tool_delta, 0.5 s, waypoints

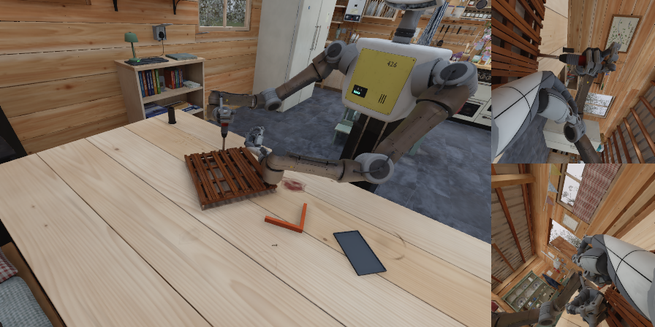R 11 364 875, 88 -19 -44, -47 -22 -85, 0, tips 25 84 119, 26 83 97, 6 36 62, -12 33 59. L 89 419 877, 17 -54 83, 78 -44 -45, 0, tips 19 -46 122, 20 -56 123, 7 -47 75, -11 -45 66. Base. Camera 605, 5 57 82, 100 -9 0

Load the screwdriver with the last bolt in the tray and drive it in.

R497499498499502501501t503512490i500494499m500503498r499503497 L500499500500500500501t500499500i500502499m500500500r500500500 B500500500
